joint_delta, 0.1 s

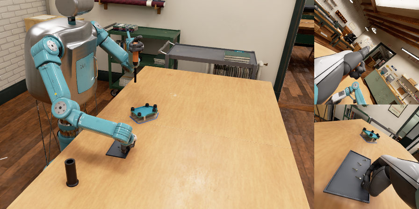R joints 44 31 -18 55 76 -92 -79, 491 -311 -2, -19 8 -98, 22 97 4, 0, tips 18 41 105, 19 54 107, 6 44 67. L joints 53 12 -43 120 48 -40 96, 428 -121 441, -27 -96 8, -96 26 -5, 0, tips 66 -94 79, 22 -36 64, 5 -34 62. Torso joints 279. Base. Camera 862 -1297 783, -21 87 -45, 97 25 4

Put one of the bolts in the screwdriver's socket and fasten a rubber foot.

R497489523498479489496500t500502500i500498499m500500500 L504499501500500496502500t498499500i500496495m500495493 T499
